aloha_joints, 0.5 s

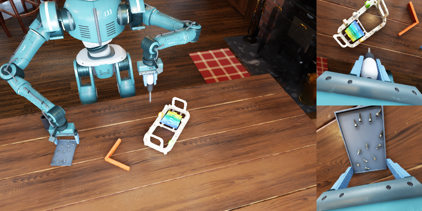R joints 52 43 -77 85 64 -75 53, 468 -252 14, 0 -1 -100, -20 -98 1, 97. L joints 83 49 -75 112 89 -101 62, 421 197 279, -1 0 -100, 0 -100 0, 34. Torso joints 438. Base. Camera 1309 -23 1074, -66 20 -72, 26 96 2
[1.443, 0.850, -1.303, 1.953, 1.561, -1.765, 1.089, 0.31, 0.915, 0.757, -1.344, 1.482, 1.110, -1.301, 0.930, 0.88, 0.438, 0.000, 0.000, 0.000]

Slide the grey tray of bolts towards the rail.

[1.445, 0.853, -1.301, 1.956, 1.563, -1.767, 1.090, 0.00, 0.889, 0.729, -1.361, 1.613, 1.056, -1.339, 1.058, 0.51, 0.438, 0.000, 0.000, 0.000]
